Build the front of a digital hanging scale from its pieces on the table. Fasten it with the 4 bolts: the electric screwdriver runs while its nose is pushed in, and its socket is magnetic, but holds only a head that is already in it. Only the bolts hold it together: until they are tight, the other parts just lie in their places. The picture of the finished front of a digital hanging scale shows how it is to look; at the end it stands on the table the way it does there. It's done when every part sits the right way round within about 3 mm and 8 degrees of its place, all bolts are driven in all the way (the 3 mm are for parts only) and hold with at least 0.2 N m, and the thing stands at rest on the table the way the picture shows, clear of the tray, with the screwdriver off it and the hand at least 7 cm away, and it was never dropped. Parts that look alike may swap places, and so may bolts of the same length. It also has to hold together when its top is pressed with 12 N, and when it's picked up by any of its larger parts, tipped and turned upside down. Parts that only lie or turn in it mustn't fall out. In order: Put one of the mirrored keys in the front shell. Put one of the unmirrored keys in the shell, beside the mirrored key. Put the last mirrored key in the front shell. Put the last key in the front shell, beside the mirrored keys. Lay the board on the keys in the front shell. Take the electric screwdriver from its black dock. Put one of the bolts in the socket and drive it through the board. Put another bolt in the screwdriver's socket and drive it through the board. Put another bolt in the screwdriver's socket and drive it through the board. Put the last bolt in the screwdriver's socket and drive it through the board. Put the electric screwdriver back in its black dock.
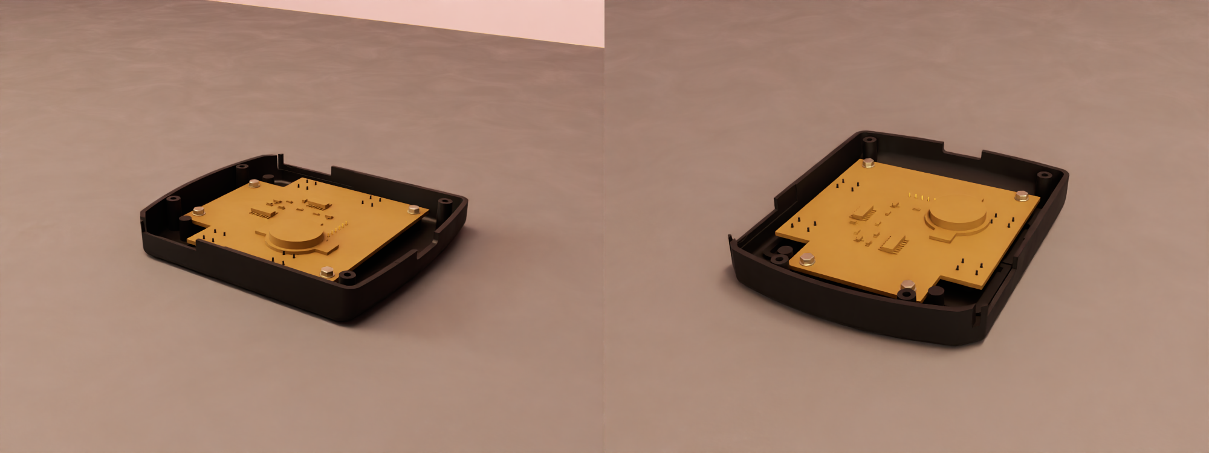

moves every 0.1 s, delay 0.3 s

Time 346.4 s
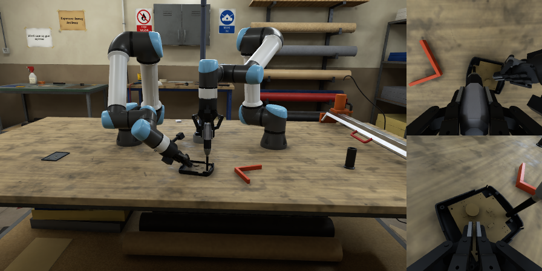C516 R485614537563567539567479429004 L505578529500600500400500503031

hold
hold
L500506500
hold
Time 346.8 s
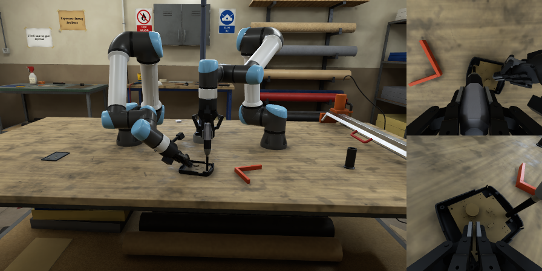C516 R485614537563567539567479429004 L505578529500600499400500503031

hold
hold
hold
L500506501
